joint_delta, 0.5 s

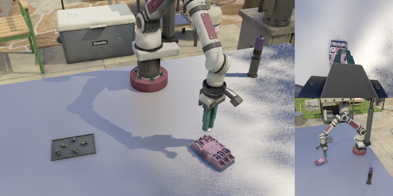R joints -11 41 93 -14 55 153, 429 84 81, -2 1 -100, -38 92 1, 16. Camera 1089 -298 744, -78 21 -59, 27 96 -1

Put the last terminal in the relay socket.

R492537483503460541497
